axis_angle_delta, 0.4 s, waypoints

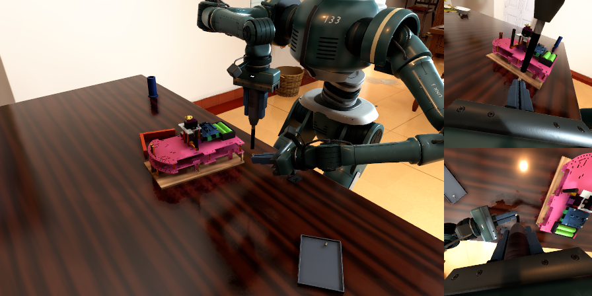R 433 80 240, 0 0 -100, 34 -94 0, 31. L 432 98 100, 32 -88 -34, -94 -35 1, 2. Base. Camera 1024 696 634, -53 -68 -51, -79 62 0

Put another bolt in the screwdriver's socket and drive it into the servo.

right position: 0.0 0.0 0.1; gripper: 0.0
left position: 0.1 -0.4 0.1; rotation: 0.18 0.66 0.73 0.2; gripper: 0.0
